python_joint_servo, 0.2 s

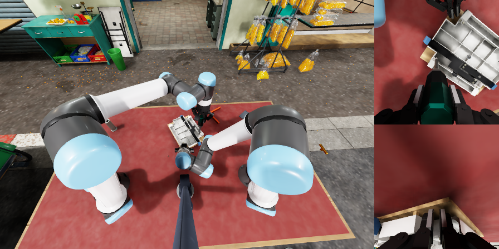R joints 63 20 135 170 123 64, 261 -10 33, 57 -5 -82, 9 100 0, 8. L joints 48 18 85 102 90 18, 365 -122 234, -2 0 -100, 50 87 -1, 33. Camera -89 -5 852, 56 -4 -83, -6 -100 0
right.servo_j([1.107, 0.358, 2.361, 2.971, 2.143, 1.121])
right.gripper.move(0.008)
left.servo_j([0.837, 0.313, 1.492, 1.784, 1.566, 0.317])
left.gripper.move(0.033)

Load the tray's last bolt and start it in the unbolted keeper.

right.servo_j([1.106, 0.362, 2.361, 2.975, 2.141, 1.120])
right.gripper.move(0.009)
left.servo_j([0.838, 0.315, 1.497, 1.791, 1.568, 0.317])
left.gripper.move(0.000)
